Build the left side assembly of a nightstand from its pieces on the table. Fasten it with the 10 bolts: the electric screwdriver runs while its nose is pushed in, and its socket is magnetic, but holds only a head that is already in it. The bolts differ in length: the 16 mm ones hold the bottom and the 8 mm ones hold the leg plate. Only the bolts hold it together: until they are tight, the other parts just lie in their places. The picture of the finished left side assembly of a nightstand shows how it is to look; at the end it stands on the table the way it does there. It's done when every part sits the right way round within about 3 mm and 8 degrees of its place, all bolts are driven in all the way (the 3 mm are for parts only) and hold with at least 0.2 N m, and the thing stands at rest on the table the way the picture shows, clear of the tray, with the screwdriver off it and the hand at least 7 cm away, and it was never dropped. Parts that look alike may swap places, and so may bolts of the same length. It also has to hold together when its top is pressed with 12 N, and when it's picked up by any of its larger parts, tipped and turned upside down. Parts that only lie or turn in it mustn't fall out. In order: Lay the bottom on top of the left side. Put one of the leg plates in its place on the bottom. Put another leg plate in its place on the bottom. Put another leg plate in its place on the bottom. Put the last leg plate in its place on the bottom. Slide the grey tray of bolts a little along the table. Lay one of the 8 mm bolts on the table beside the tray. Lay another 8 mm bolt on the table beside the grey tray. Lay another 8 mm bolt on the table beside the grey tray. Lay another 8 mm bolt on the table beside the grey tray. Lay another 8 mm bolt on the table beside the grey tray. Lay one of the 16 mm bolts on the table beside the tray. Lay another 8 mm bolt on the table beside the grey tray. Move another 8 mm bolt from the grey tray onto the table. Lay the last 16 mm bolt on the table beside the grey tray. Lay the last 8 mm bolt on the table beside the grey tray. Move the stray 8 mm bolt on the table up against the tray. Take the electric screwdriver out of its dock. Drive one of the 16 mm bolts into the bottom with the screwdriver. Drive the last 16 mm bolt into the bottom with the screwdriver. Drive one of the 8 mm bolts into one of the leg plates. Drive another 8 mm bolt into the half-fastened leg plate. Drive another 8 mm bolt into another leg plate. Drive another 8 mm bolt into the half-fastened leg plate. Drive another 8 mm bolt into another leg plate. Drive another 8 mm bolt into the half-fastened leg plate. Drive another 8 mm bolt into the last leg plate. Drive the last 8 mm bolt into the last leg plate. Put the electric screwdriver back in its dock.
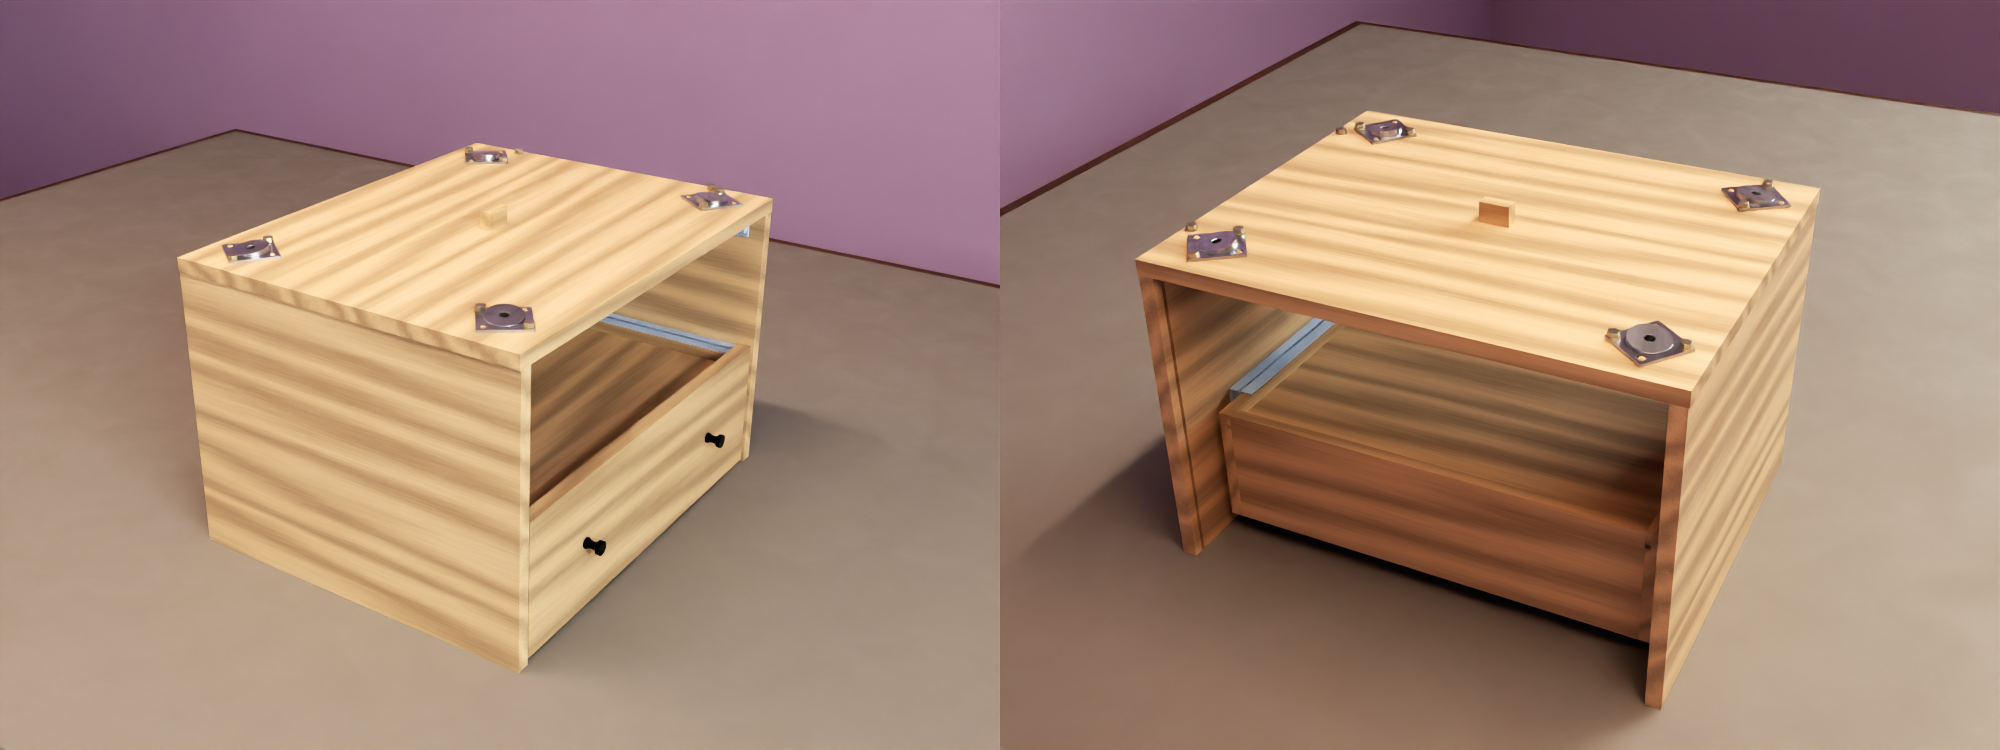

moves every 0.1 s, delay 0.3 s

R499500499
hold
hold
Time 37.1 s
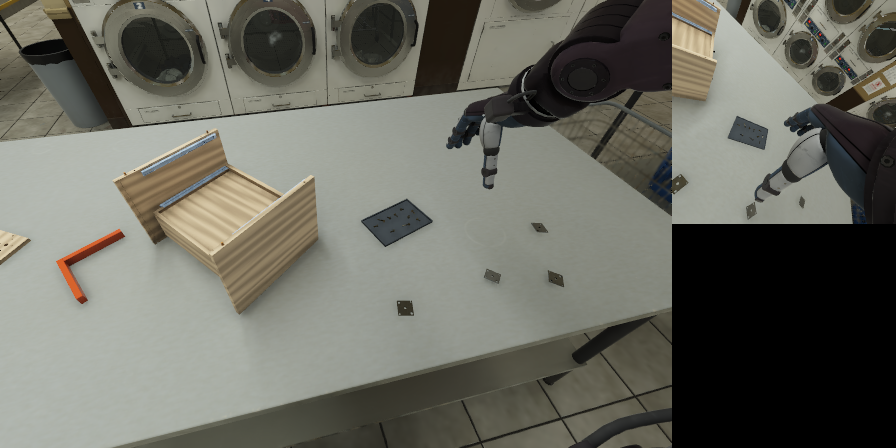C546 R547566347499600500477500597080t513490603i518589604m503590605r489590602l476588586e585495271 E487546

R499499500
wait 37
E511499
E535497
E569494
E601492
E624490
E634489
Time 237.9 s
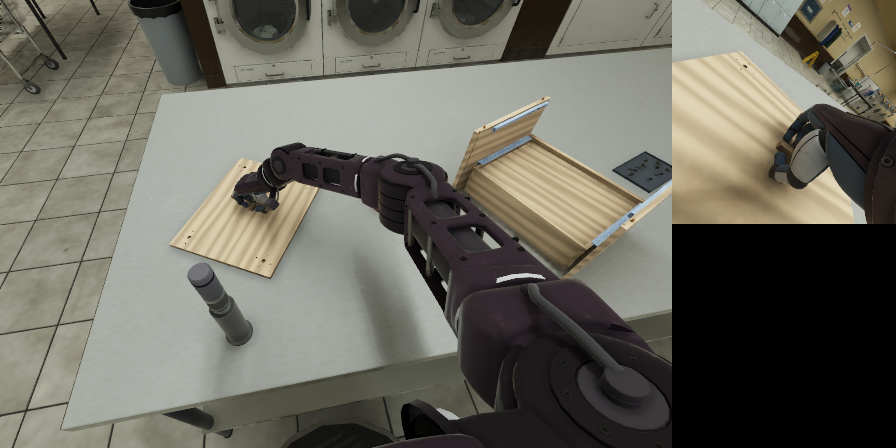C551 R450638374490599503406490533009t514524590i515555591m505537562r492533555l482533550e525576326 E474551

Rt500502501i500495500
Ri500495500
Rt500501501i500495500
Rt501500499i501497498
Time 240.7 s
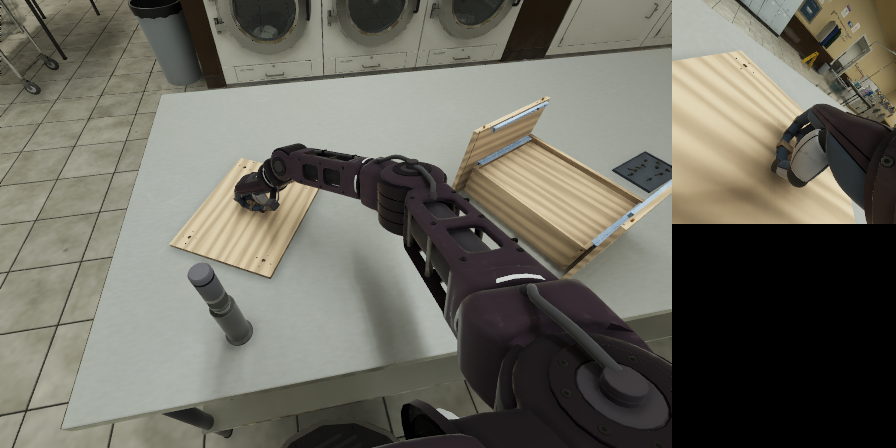C551 R450638374490599503406489533000t515530589i516546592m505538553r492536547l482536543e525577326 E474551

R502497501t502514492
R502493501i503484489
R501488500t502514492
R499481499i504484488
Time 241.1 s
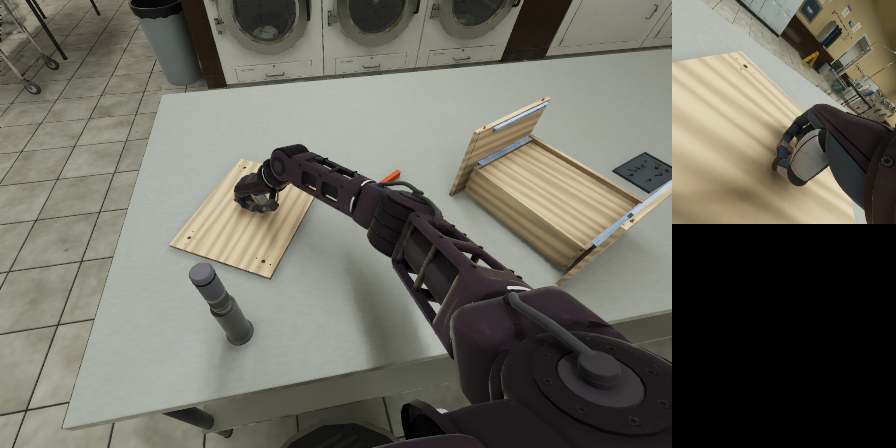C551 R450638374490599503406490533000t515532589i516545592m505538553r492536547l482536543e524586322 E474551

R499478498
R499478498i504484487
R500482499
R500489499
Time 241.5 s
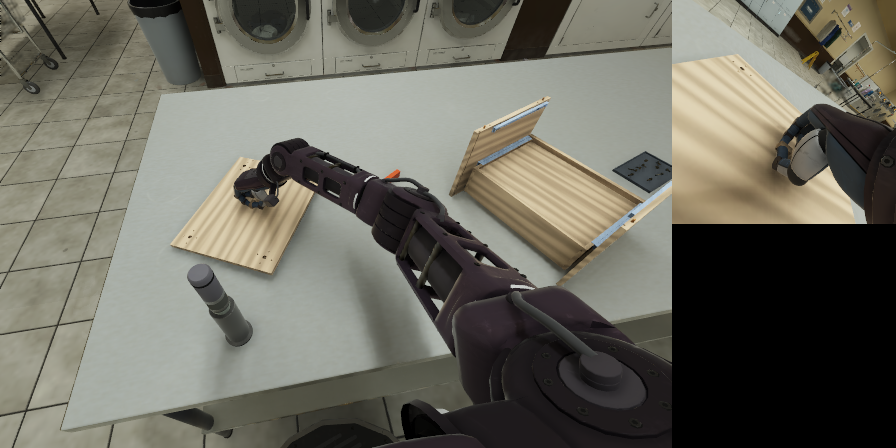C551 R450634373490599503406490533000t515533589i516544593m505538553r491536547l482536543e525585322 E474551

hold
hold
hold
hold
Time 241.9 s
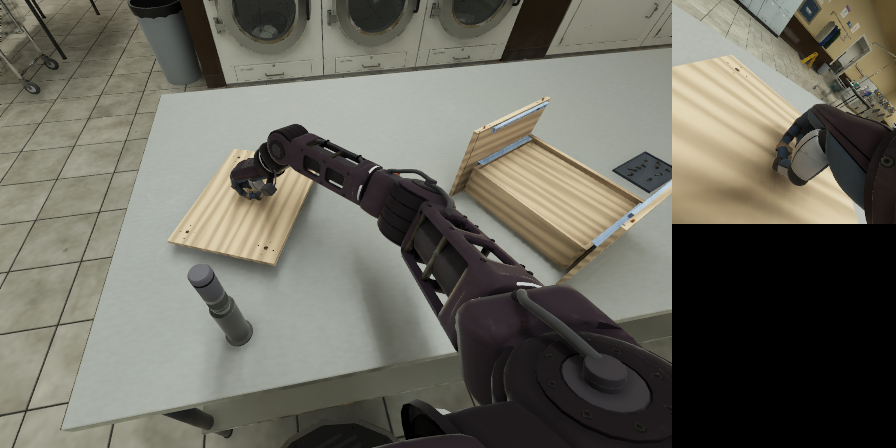C551 R450628373490599503406490533000t514532590i516543593m505538553r491536547l482536543e527583323 E474551

hold
hold
hold
hold
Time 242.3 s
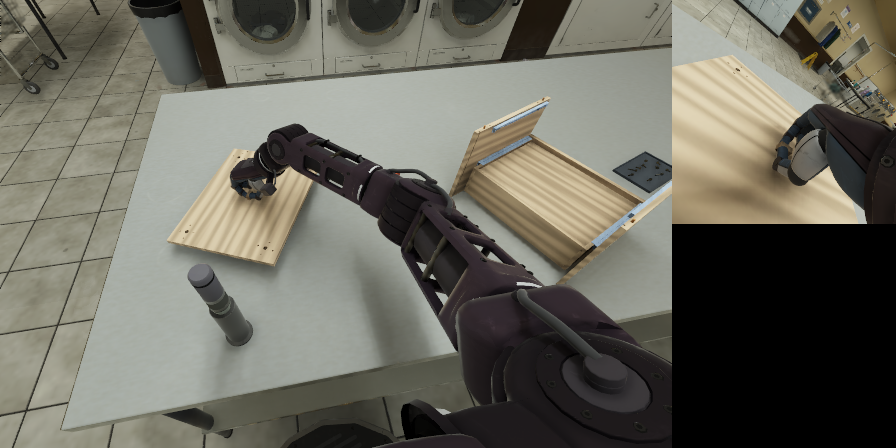C551 R450628373490599503406490533000t514532590i516543593m505538553r491536547l482536543e527583323 E474551

hold
hold
Ri504484486
hold
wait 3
